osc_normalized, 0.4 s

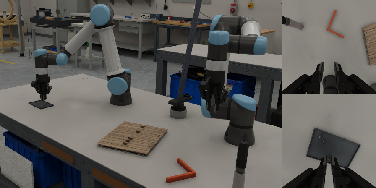R 450 -727 56, 0 0 -100, 32 -95 0, 10. L 399 432 271, 1 1 -100, 0 -100 -1, 28. Camera 1555 1042 698, -72 -62 -29, -66 75 3

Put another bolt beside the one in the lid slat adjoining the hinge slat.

[-0.014, -0.003, -0.040, 0.000, 0.000, 0.000, 0.76, 0.000, 0.001, 0.000, 0.000, 0.000, 0.000, 0.35]
